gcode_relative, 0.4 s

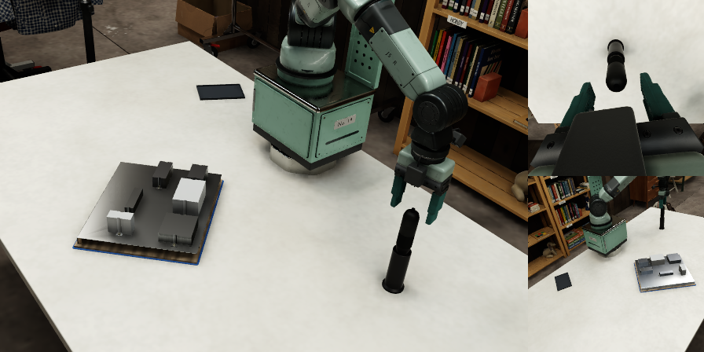R 177 500 974, 0 0 -100, 20 -98 0, 68. Camera 1040 1033 1687, -54 -62 -57, -78 62 7

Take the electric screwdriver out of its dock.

G91 G1 X-1.2 Y-0.3 Z-53.1 A-0.3 B-0.2 C0.0 S43.6
